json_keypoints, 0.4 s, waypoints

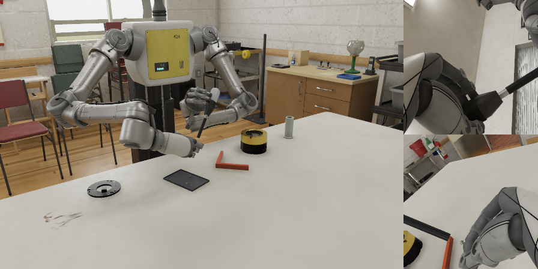R 606 -183 163, -47 76 -45, 87 48 -10, 0, tips 19 46 123, 20 56 124, 7 49 67, -11 47 60. L 554 -81 279, 98 21 6, -13 76 -63, 27, tips 15 -29 134, 26 -73 135, 7 -72 135, -11 -71 131. Base. Camera 1480 -739 583, -78 52 -35, 56 83 -2
{"right": {"points": [662.8, -274.1, 216.5, 597.2, -188.1, 163.7, 614.6, -178.4, 161.6], "thumb": [18.8, 45.7, 122.7], "index": [19.6, 56.0, 123.7], "middle": [7.1, 48.7, 67.4], "ring": [-10.6, 46.9, 60.2]}, "left": {"points": [436.5, -106.0, 272.0, 550.6, -62.8, 263.8, 556.7, -98.7, 293.6], "thumb": [15.1, -29.3, 134.1], "index": [25.8, -72.7, 134.6], "middle": [6.8, -72.4, 134.9], "ring": [-11.3, -71.5, 131.1]}, "base": [0.0, 0.0, 0.000]}

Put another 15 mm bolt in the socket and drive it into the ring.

{"right": {"points": [662.5, -274.1, 216.8, 596.9, -188.1, 164.0, 614.3, -178.4, 161.9], "thumb": [17.8, 54.3, 118.7], "index": [20.6, 49.3, 120.1], "middle": [7.1, 48.8, 67.4], "ring": [-10.6, 46.2, 60.5]}, "left": {"points": [439.3, -120.3, 266.8, 554.9, -84.4, 269.4, 558.1, -110.5, 288.1], "thumb": [14.1, -58.5, 123.7], "index": [24.0, -57.7, 130.2], "middle": [6.5, -65.1, 132.3], "ring": [-11.1, -66.6, 129.7]}, "base": [0.0, 0.2, 0.000]}
